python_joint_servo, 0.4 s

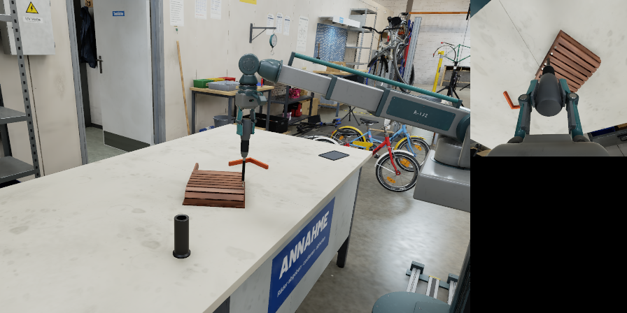R joints -30 103 152 152 0 -103 55, 698 369 251, 0 1 -100, 43 90 0, 36. Torso joints 580. Base. Camera 84 1383 540, 51 -80 -31, -83 -55 4
arm.servo_j([-0.518, 1.793, 0.152, 0.152, 0.002, -1.792, 0.965])
arm.gripper.move(0.036)
torso.move(0.580)
base.move(0.000, 0.000, 0.000)

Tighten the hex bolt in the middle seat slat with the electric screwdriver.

arm.servo_j([-0.521, 1.795, 0.151, 0.151, -0.005, -1.788, 1.010])
arm.gripper.move(0.027)
